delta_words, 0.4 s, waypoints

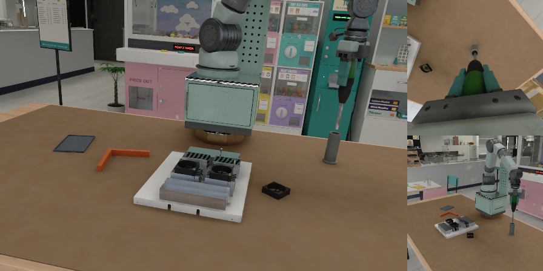R 461 151 1036, 0 100 0, 82 0 57, 37. Camera 428, 2 33 94, 100 -7 0

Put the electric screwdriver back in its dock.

R right 1 down 60 near 1 tipaway 0 close 37
